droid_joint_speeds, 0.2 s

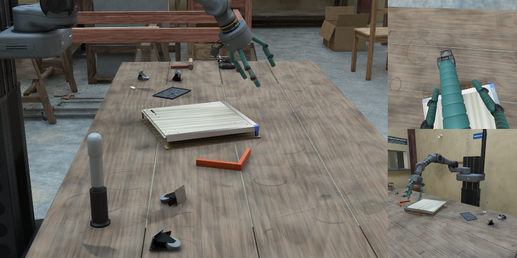R joints 43 -44 68 51 9 37 -71, 824 -48 168, 50 18 -85, 68 -69 25, 110. Torso joints 810. Base. Camera 588 -1982 649, 1 94 -33, 100 -1 -1

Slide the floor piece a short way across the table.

[0.01, 0.00, 0.17, -0.05, 0.10, -0.13, -0.05, 0.14, 0.000, 0.000, 0.000, 0.00]
